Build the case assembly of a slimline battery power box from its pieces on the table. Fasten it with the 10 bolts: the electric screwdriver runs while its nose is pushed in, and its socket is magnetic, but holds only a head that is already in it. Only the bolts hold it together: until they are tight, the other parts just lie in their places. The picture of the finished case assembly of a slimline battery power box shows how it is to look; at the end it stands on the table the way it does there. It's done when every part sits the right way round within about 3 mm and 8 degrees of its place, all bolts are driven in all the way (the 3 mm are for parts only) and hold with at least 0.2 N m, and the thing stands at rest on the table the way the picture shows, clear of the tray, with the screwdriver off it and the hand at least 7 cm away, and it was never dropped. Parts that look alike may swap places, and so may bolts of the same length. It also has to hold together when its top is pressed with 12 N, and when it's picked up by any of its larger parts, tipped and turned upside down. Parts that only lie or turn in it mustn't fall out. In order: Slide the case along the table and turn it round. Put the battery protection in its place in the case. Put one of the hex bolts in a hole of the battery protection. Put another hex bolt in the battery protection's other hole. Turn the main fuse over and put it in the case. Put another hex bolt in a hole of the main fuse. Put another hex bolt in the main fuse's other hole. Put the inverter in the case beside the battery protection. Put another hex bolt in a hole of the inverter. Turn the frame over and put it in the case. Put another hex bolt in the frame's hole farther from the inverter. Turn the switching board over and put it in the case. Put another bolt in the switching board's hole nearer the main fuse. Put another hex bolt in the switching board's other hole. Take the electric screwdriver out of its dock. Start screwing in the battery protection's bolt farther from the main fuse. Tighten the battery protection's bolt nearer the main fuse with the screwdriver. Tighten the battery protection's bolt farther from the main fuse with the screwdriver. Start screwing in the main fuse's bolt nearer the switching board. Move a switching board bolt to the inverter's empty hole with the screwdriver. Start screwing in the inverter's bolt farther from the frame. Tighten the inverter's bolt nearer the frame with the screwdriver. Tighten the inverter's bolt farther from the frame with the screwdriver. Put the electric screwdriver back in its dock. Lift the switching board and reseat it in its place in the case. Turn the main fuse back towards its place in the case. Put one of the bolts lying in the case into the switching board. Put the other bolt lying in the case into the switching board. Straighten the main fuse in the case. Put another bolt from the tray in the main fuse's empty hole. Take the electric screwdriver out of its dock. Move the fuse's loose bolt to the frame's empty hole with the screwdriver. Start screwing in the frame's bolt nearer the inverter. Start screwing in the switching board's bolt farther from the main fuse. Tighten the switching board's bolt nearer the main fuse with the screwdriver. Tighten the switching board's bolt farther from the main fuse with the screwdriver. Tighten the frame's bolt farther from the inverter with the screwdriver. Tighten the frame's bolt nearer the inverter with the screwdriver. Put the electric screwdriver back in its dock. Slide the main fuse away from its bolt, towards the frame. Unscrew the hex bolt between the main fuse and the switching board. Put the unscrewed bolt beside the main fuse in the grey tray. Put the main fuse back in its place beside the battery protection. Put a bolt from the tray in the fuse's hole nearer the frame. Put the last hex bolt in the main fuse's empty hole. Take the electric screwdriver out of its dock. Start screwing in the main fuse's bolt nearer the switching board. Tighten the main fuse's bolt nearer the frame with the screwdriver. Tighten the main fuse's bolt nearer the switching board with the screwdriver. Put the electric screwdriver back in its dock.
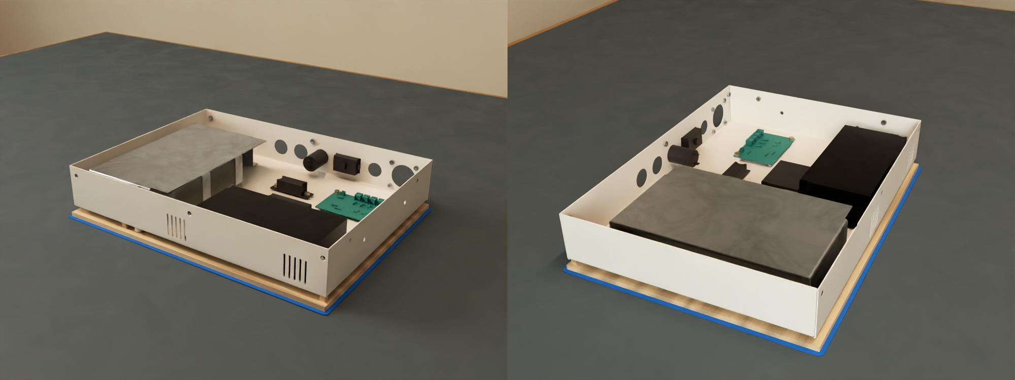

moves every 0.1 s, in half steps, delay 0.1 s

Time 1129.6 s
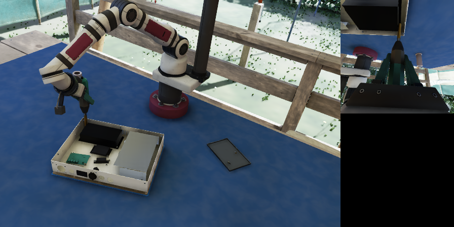C536 R442660481518576562404500528034

hold
hold
hold
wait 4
R497498500
hold
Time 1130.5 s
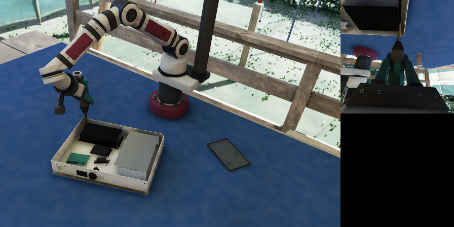C536 R442660481518576562404500528034

hold
hold
hold
hold
hold
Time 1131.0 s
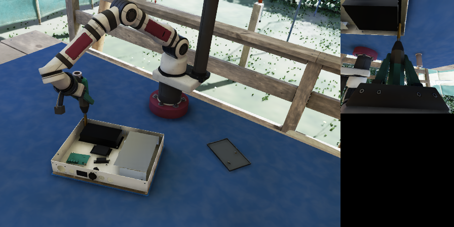C536 R442660482518576562404500528034

hold
hold
hold
hold
hold
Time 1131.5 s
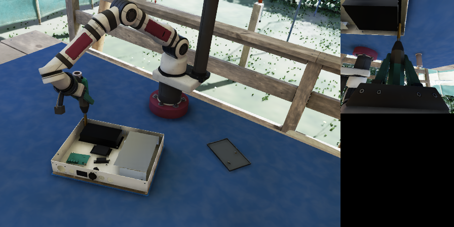C536 R442660482518576562404500528034

hold
hold
hold
hold
hold
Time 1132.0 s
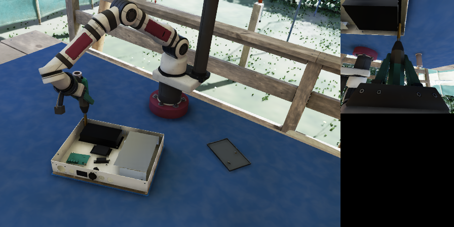C536 R442660482518576562404500528034

hold
hold
hold
hold
hold
